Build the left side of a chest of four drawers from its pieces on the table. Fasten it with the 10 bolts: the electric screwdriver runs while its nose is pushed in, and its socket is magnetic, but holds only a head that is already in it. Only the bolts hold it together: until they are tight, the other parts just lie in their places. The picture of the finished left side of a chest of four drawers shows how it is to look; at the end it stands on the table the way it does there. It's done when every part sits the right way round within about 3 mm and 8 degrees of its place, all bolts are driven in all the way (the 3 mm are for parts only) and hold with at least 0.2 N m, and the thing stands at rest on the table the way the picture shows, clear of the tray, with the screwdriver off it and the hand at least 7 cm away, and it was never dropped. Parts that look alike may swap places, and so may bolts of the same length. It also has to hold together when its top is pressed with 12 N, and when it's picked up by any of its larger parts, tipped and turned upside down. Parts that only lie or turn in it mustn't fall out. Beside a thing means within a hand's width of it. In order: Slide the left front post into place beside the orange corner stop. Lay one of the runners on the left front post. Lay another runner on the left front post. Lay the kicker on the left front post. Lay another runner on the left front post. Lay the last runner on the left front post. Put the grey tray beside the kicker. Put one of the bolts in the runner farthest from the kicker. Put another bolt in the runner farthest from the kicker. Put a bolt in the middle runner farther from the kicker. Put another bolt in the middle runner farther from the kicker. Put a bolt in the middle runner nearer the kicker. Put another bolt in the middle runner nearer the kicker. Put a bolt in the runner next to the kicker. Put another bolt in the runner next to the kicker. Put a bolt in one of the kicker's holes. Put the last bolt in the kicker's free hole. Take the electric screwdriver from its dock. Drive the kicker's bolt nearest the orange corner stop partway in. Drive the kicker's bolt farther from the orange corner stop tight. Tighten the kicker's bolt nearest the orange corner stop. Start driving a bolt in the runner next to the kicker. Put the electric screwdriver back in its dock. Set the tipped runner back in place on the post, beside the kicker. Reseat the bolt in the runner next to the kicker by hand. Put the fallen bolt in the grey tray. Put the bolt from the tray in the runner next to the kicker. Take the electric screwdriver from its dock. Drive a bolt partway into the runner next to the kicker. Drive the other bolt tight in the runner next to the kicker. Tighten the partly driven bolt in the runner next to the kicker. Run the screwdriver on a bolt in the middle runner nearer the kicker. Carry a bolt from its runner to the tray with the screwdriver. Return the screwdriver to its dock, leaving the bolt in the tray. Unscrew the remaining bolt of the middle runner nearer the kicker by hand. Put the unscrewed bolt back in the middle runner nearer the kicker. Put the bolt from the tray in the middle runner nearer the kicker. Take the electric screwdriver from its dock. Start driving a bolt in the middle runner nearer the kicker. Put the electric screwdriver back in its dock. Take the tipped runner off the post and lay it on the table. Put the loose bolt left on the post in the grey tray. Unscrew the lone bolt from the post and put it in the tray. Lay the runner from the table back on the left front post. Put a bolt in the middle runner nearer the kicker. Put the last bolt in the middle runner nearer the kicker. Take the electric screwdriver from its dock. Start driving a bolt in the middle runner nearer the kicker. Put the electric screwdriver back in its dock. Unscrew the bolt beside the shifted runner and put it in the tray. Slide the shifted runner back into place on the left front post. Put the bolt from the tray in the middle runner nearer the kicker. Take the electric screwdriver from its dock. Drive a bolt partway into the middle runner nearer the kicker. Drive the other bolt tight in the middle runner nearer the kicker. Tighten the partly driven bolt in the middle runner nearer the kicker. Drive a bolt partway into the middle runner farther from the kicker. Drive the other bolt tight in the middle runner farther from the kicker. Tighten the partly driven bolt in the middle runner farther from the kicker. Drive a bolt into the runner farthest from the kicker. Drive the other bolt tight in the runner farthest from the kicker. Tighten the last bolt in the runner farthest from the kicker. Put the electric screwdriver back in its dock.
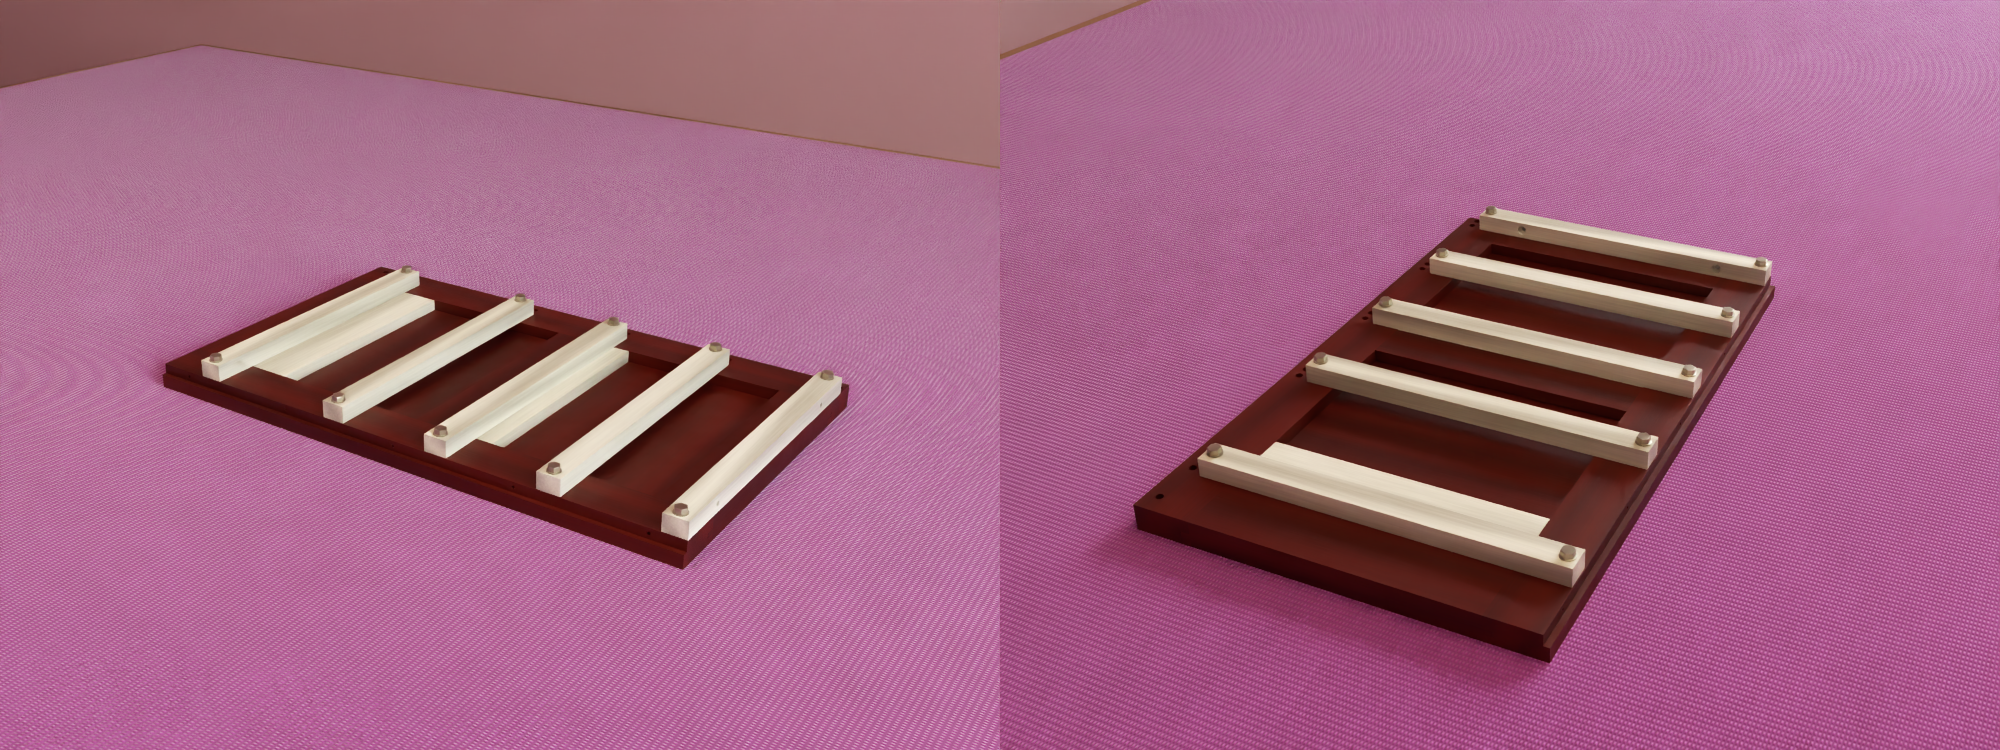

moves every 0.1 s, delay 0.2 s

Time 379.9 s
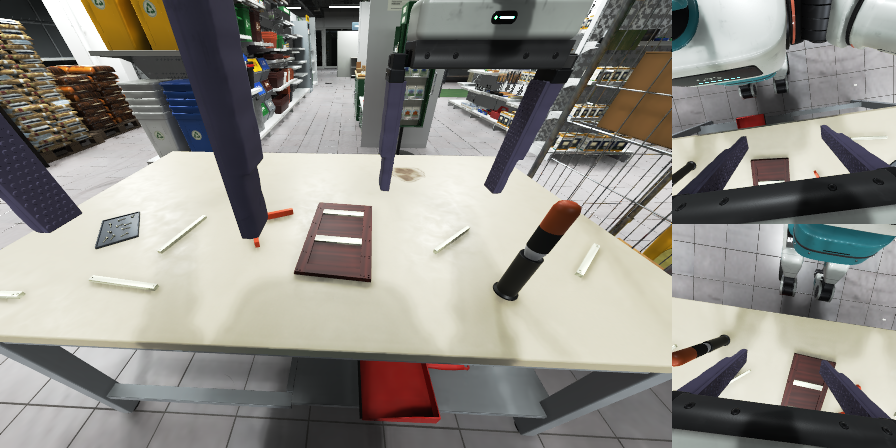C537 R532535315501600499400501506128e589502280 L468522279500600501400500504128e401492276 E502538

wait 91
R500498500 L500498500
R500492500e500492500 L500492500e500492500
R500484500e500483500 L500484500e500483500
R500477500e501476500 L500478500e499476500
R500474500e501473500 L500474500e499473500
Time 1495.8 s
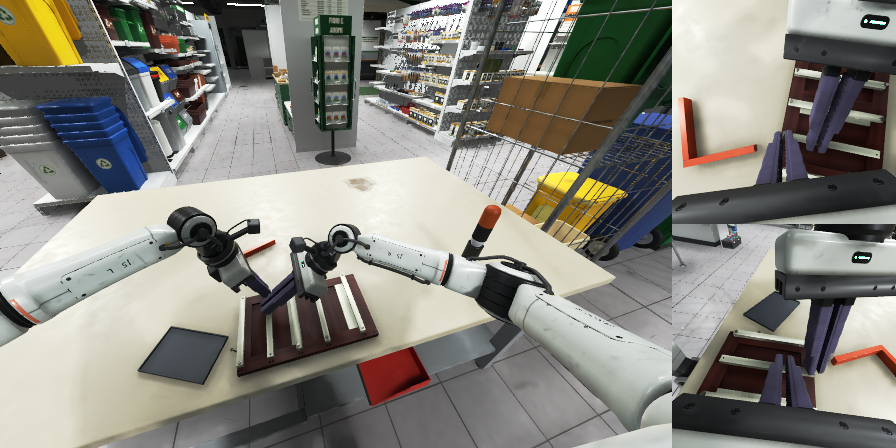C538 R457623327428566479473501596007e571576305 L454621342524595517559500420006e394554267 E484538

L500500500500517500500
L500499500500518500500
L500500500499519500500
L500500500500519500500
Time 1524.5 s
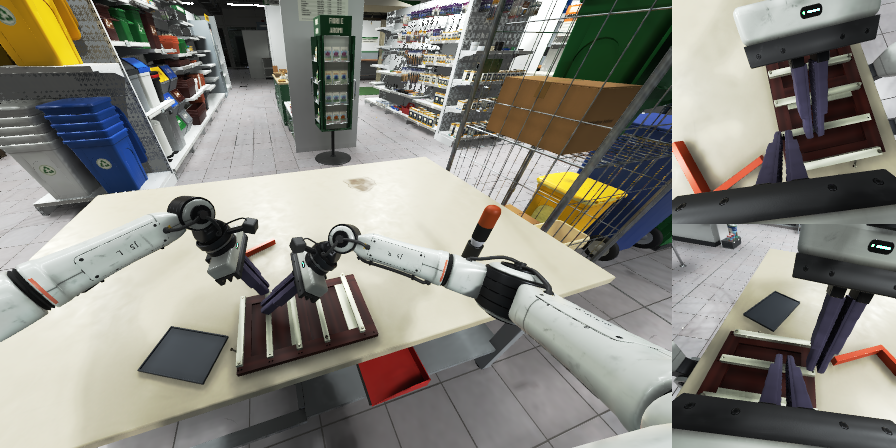C538 R457623327427565479473501596007e571576305 L455619341529595506523499403006e398554270 E484538

L500501500
hold
hold
hold
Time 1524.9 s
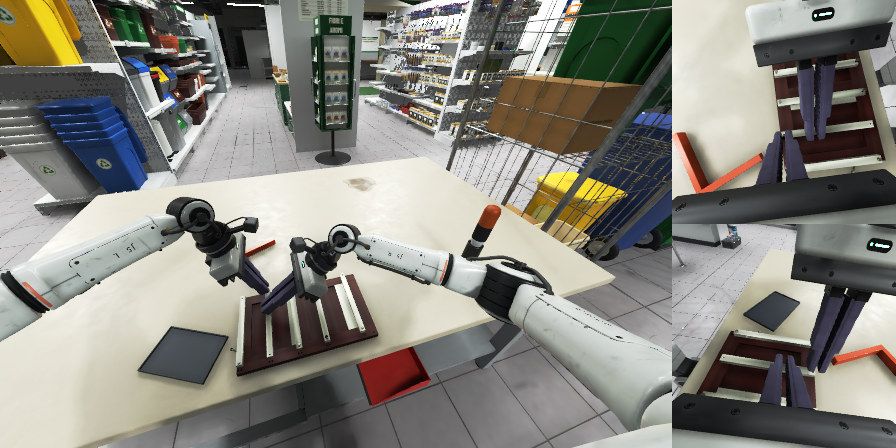C538 R457623327427565479473501596007e571576305 L455619341529595508528499404006e397554269 E484538

hold
hold
hold
hold
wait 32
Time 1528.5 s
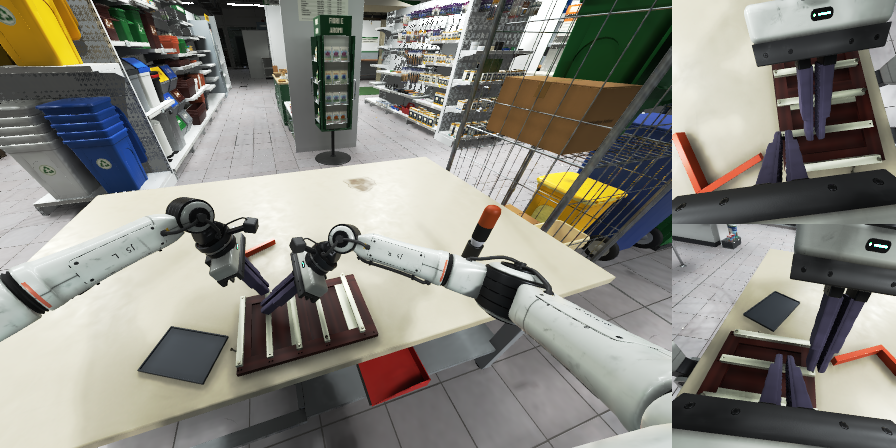C538 R457623327427565479473501596007e571576305 L455619341529595508528500404006e397554269 E484538

hold
hold
hold
hold
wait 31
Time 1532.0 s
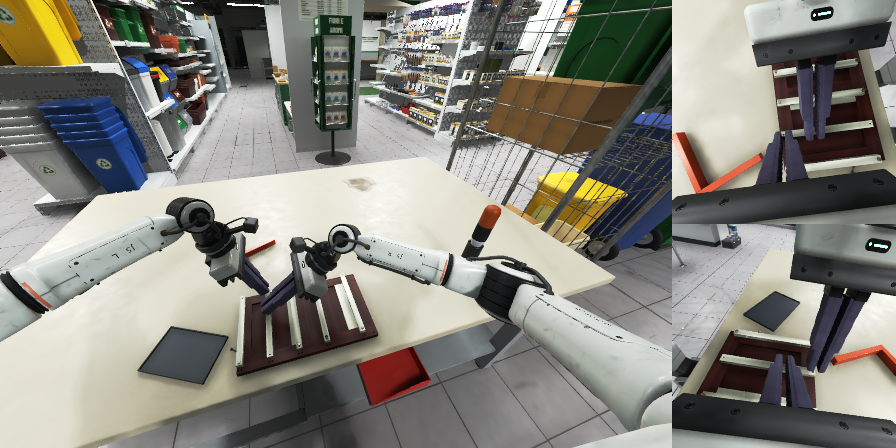C538 R457623327427565479473501596007e571576305 L455619341529595508528500404006e397554269 E484538

hold
hold
hold
hold
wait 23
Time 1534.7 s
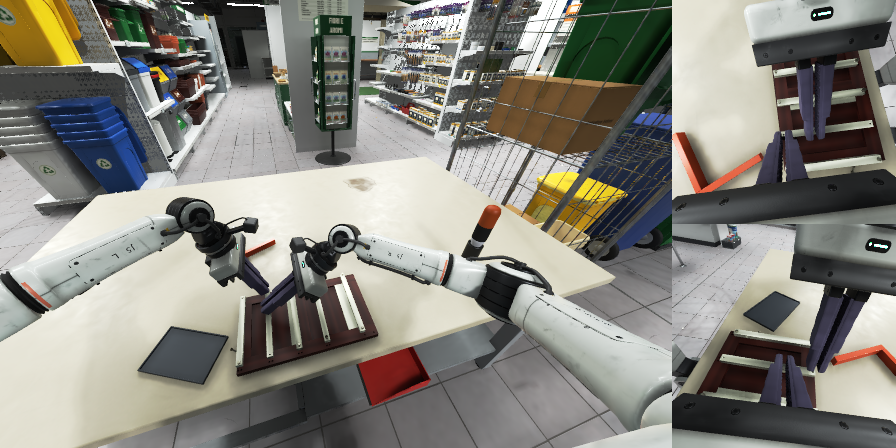C538 R457623327427565479473501596007e571576305 L455619341529595508528500404006e397554269 E484538

hold
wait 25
L500500501501500498500
L500499501502500493500
L500499501503500489500
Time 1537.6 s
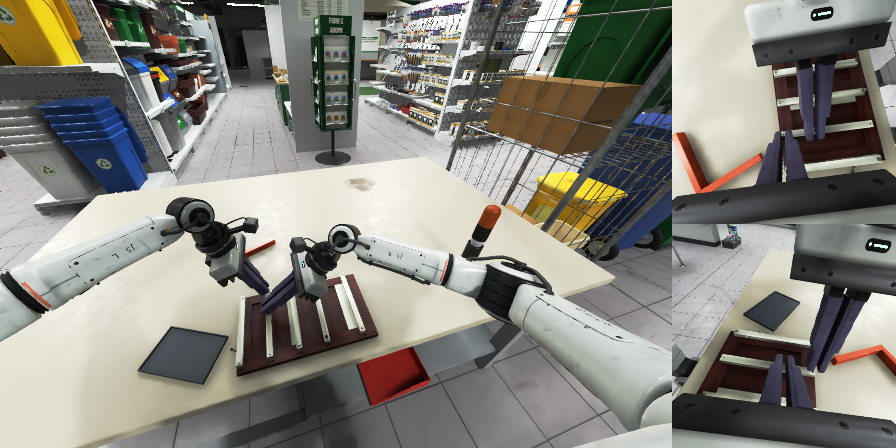C538 R457623327427565479473501596007e571576305 L455619341529595508528500404006e397554269 E484538

L501499501503500487500
L502500500504500487500
L501500501504500487500
L501501501503500488500
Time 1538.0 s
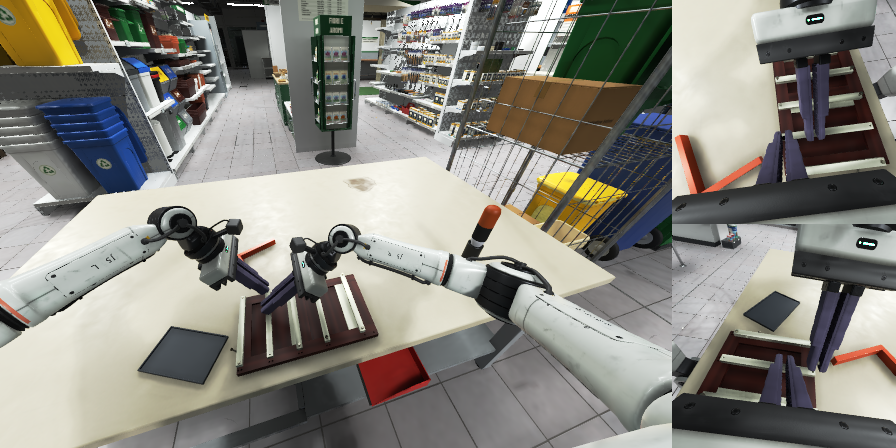C538 R457623327427565479473501596007e571576305 L455618342544589512528499404006e393557265 E484538

L500501501503500490500
L500501500502500494500
hold
L500500501
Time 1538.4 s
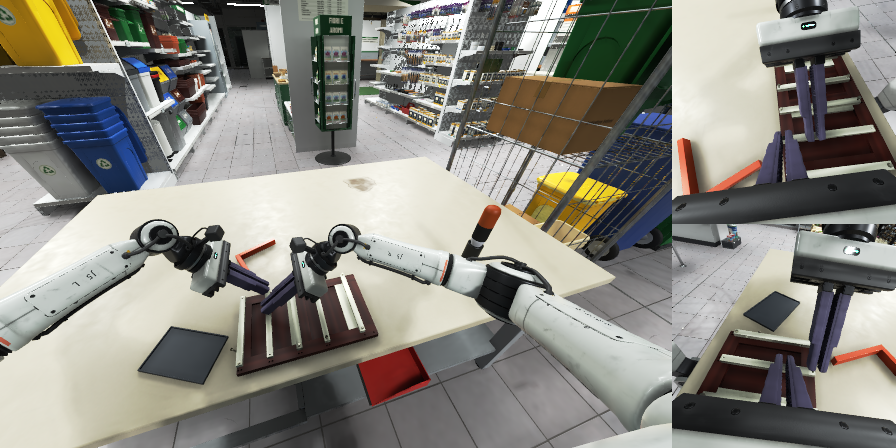C538 R457623327427565479473501596007e571576305 L455619342558580516528499404006e390562260 E484538

hold
hold
hold
hold
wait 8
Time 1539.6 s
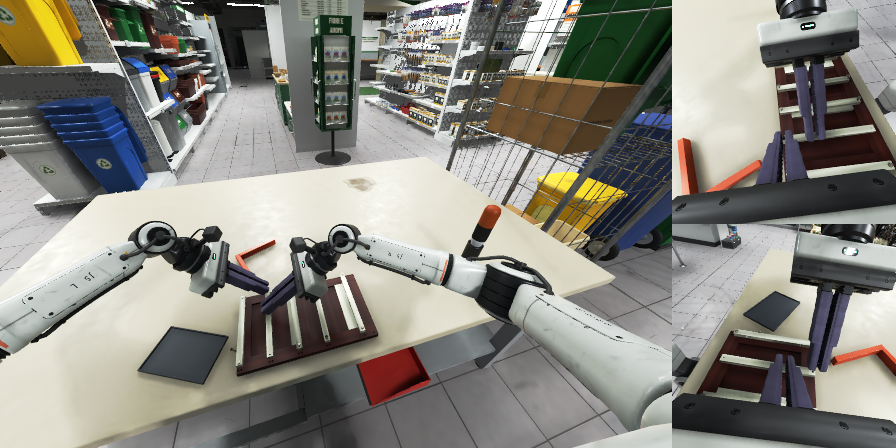C538 R457623327427565479473501596007e571576305 L455618342558580516528499404006e389563259 E484538

hold
hold
hold
hold
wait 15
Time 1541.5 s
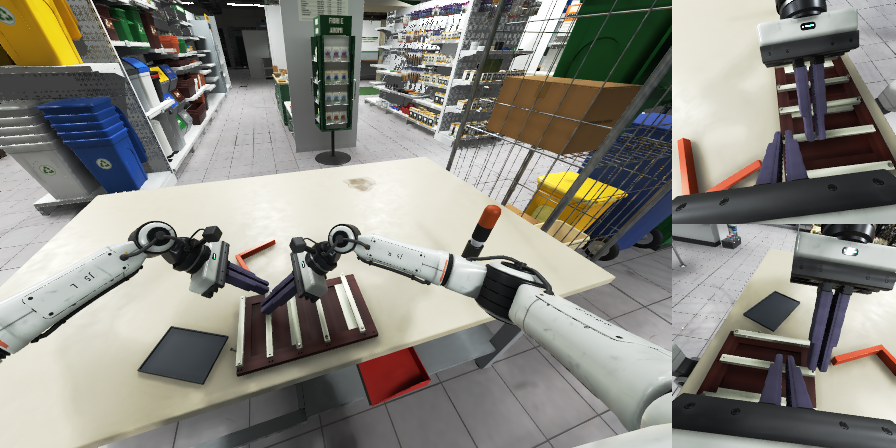C538 R457623327427565479473501596007e571576305 L455618342558580516528499404006e389563259 E484538

hold
hold
hold
hold
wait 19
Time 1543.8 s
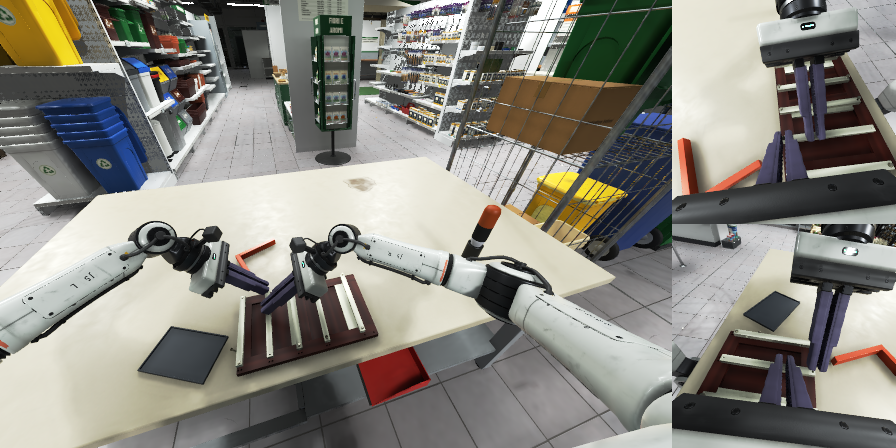C538 R457623327427565479473501596007e571576305 L455618342558580516528499404006e389563259 E484538

hold
hold
hold
hold
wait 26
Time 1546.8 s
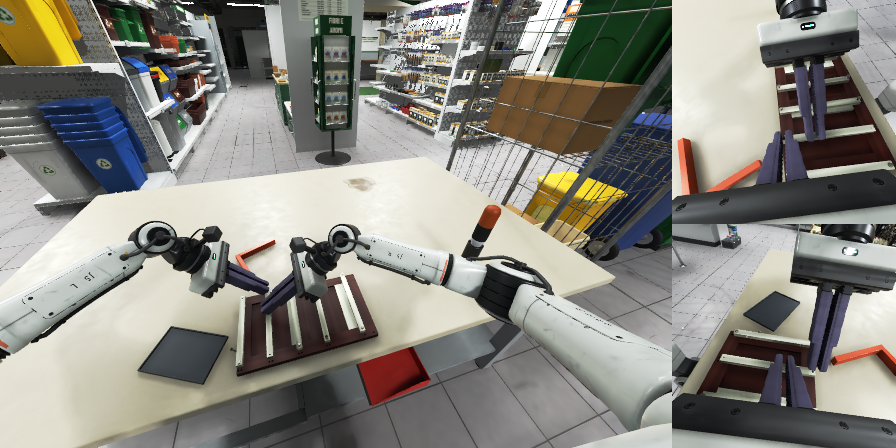C538 R457623327427565479473501596007e571576305 L455618342558580516528499404006e389563259 E484538

hold
hold
hold
hold
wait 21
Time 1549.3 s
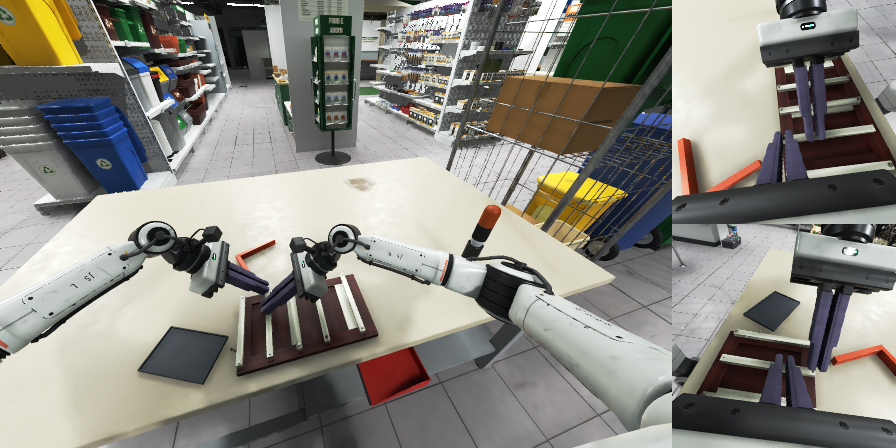C538 R457623327427565479473501596007e571576305 L455618342558580516528499404006e389563259 E484538

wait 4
L500501500500502500500
L500501501500508500500
L500501501500514500500
L500500501500517500500
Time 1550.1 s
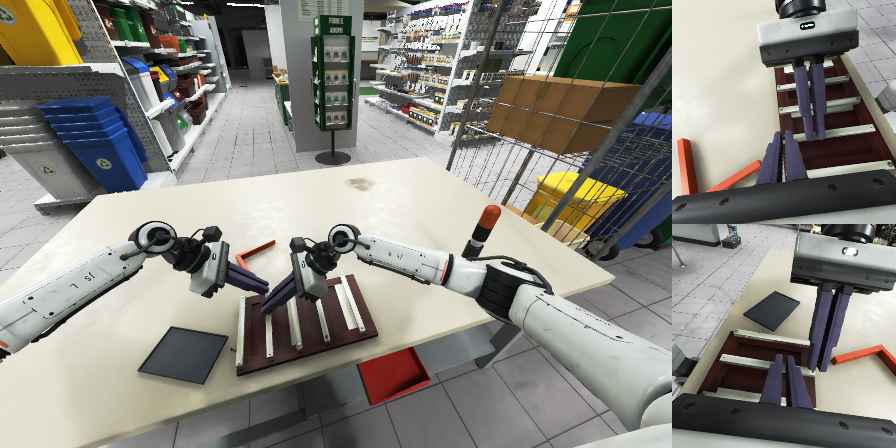C538 R457623327427565479473501596007e571576305 L455619341558580516527499404006e390563259 E484538

L500501500500517500500
L500501500500517501500
L500501500500517501500
L500501501499517500500
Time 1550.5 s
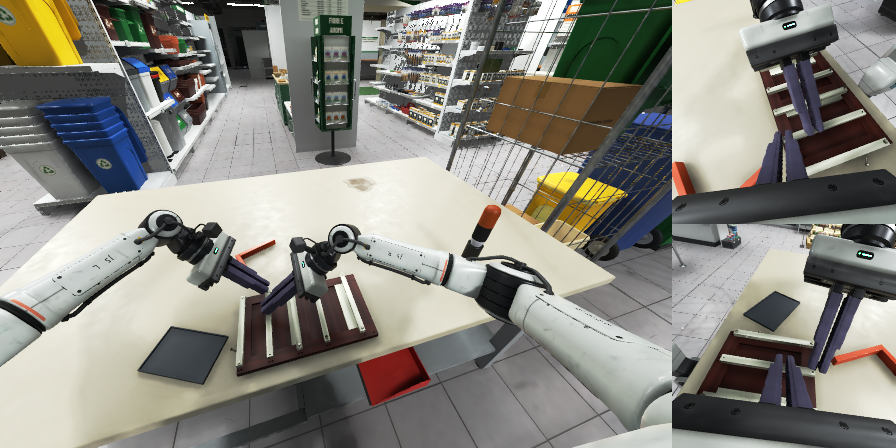C538 R457623327427565479473501596007e571576305 L455619342561579502504500400006e397562266 E484538

L500500501500515500500
L500500500500509501500
hold
hold
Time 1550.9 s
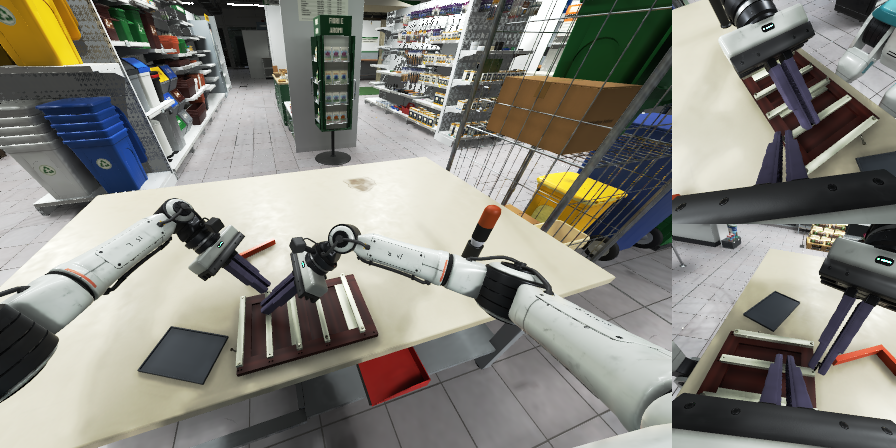C538 R457623327427565479473501596007e571576305 L455618342560579487479500402006e410558276 E484538

hold
hold
hold
hold
hold
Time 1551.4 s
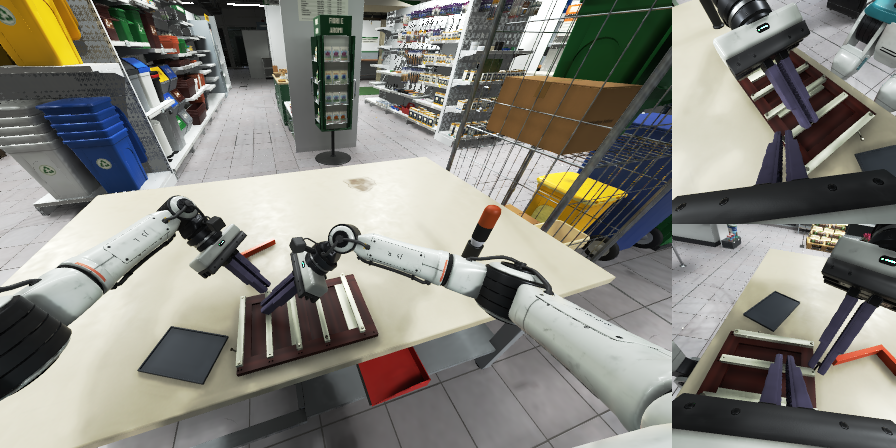C538 R457623327427565479473501596007e571576305 L455619342559580485476499403006e412558277 E484538

hold
hold
hold
hold
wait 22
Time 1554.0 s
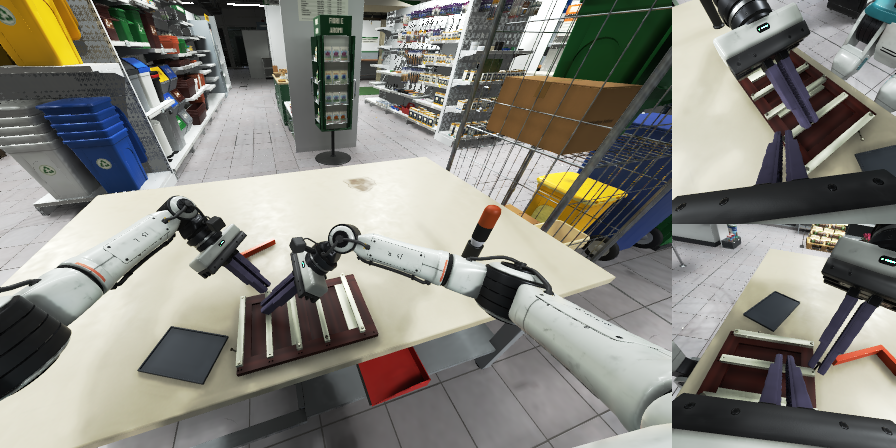C538 R457623327427565479473501596007e571576305 L455619342559580485476499403006e412558277 E484538

hold
hold
hold
hold
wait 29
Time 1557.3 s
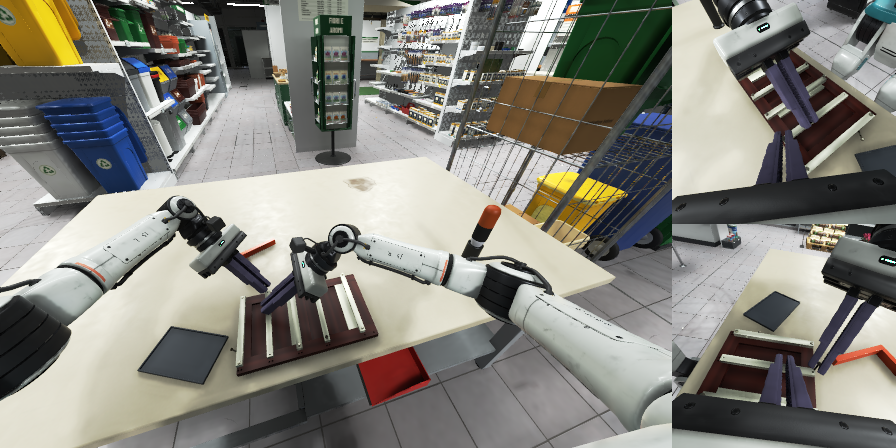C538 R457623327427565479473501596007e571576305 L455619342559580485476499403006e412558277 E484538

hold
hold
hold
hold
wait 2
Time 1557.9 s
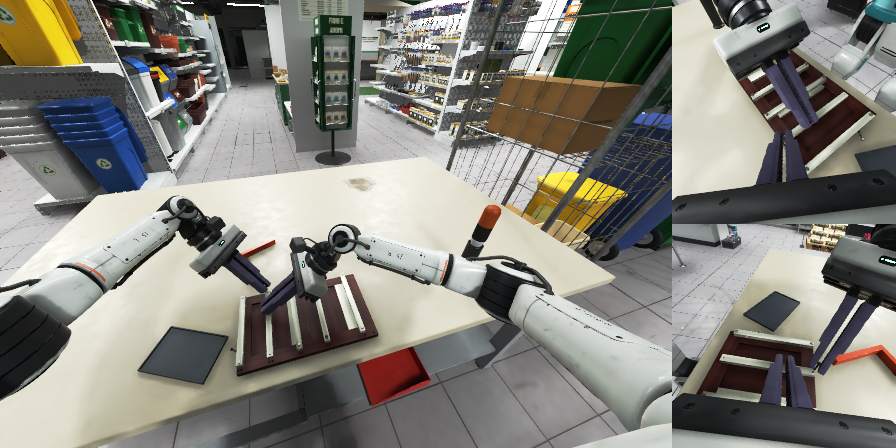C538 R457623327427565479473501596007e571576305 L455619342559580485476499403006e412558277 E484538

hold
hold
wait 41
L499501501502496501500
L499501500504491503500
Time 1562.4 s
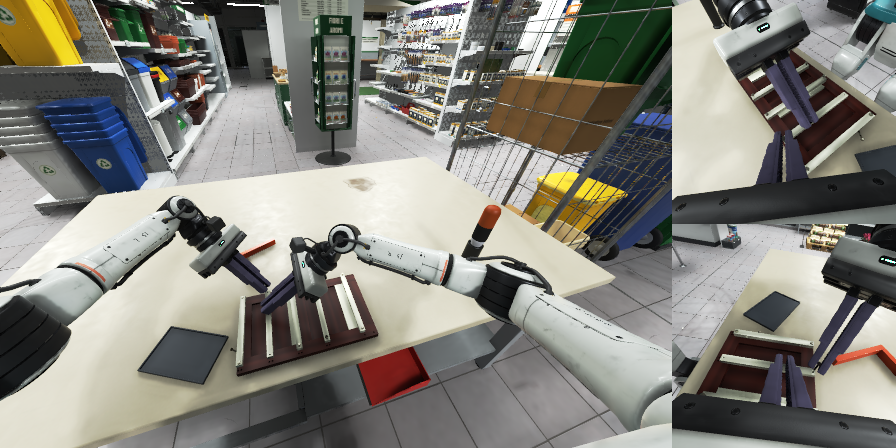C538 R457623327427565479473501596007e571576305 L455619342559580485476499403006e412558277 E484538

L500501499503488505500
L501501499501486506500
L501501500500485507500
L500501500500484508500
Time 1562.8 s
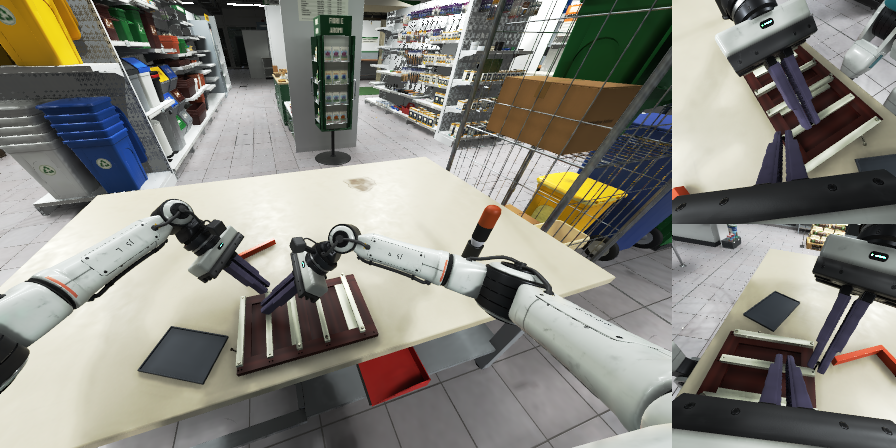C538 R457623327427565479473501596007e571576305 L455619341556583495488502401006e402559271 E484538

L500500501499484508500
L500500501498484508500e493489498
L500501501497485509500
L500501500497485509500
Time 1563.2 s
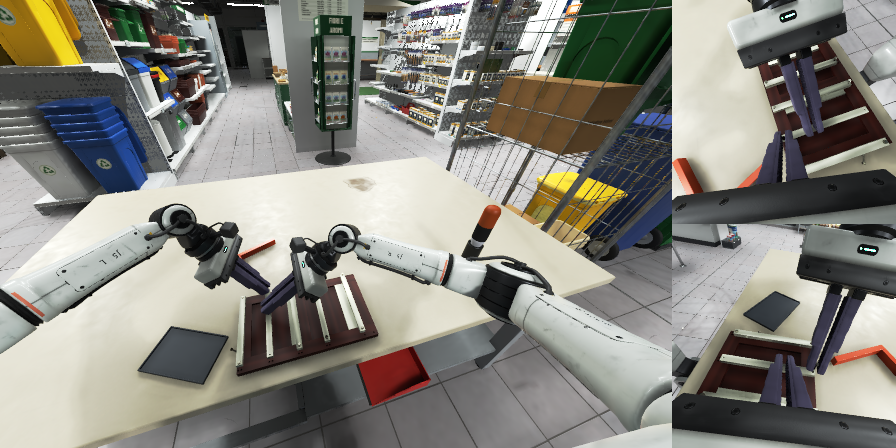C538 R457623327427565479473501596007e571576305 L455619341545589507511502401006e395558267 E484538

L501501500497485509500
L500501501496484509500
L500501501495484509500
L501501501495486510500
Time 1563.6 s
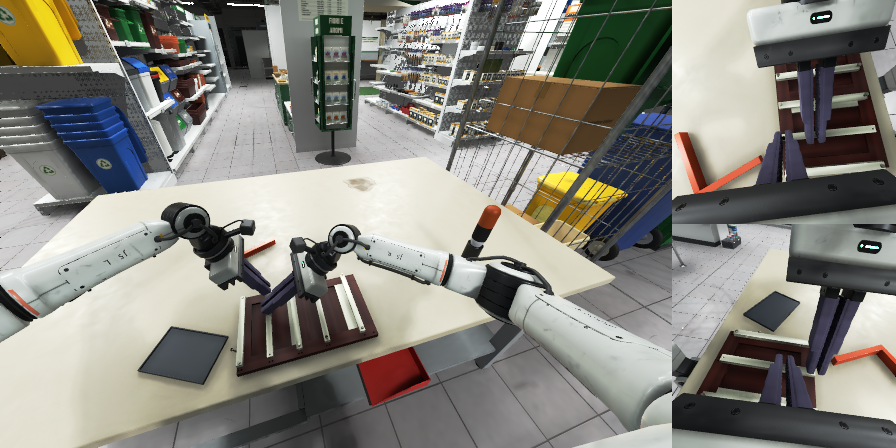C538 R457623327427565479473501596007e571576305 L456619342530594512533501406006e395553268 E484538

L500501501494492510500
L500501500494497509500
hold
L500500500499500502500
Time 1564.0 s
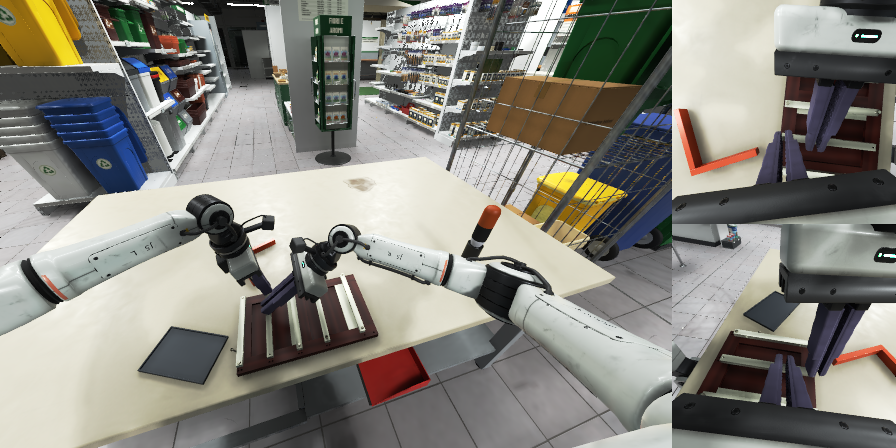C538 R457623327427565479473501596007e571576305 L456620342514599509551501414006e402550273 E484538

hold
hold
hold
hold
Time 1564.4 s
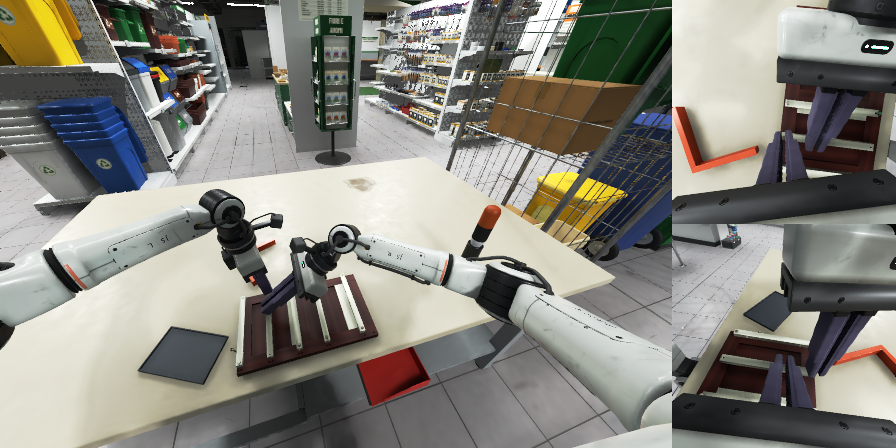C538 R457623327427565479473501596007e571576305 L456620342509599506551501414006e405549275 E484538

hold
hold
hold
hold
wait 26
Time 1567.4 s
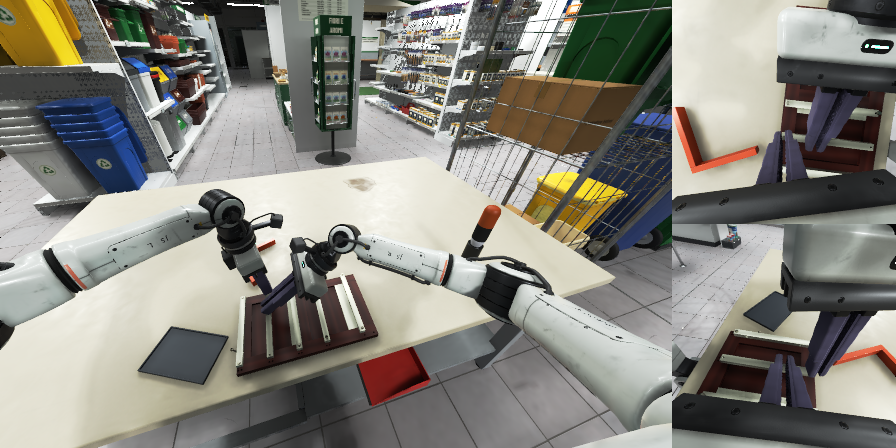C538 R457623327427565479473501596007e571576305 L456620342509599506551501414006e405549275 E484538

hold
hold
hold
hold
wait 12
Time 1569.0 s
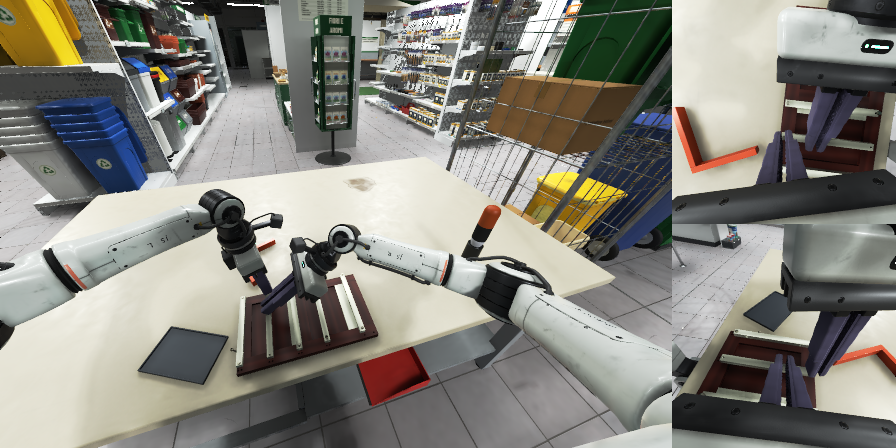C538 R457623327427565479473501596007e571576305 L456620342509599506551501414006e405549275 E484538

hold
hold
hold
hold
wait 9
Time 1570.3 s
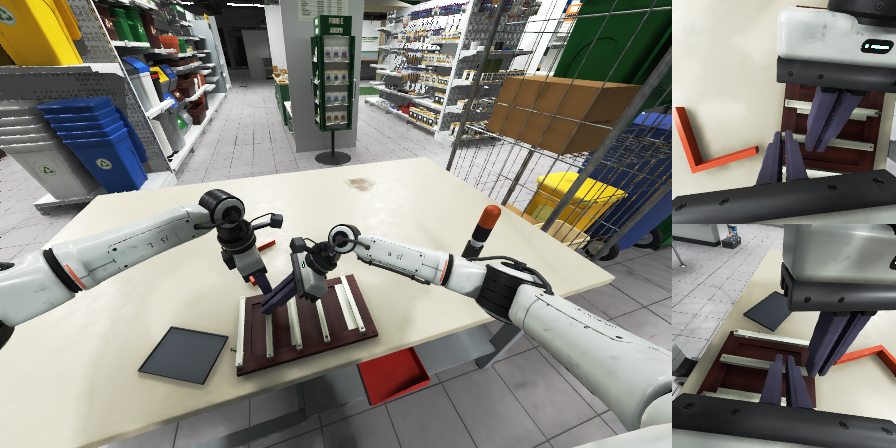C538 R457623327427565479473501596007e571576305 L456620342509599506551501414006e405549275 E484538

hold
hold
hold
hold
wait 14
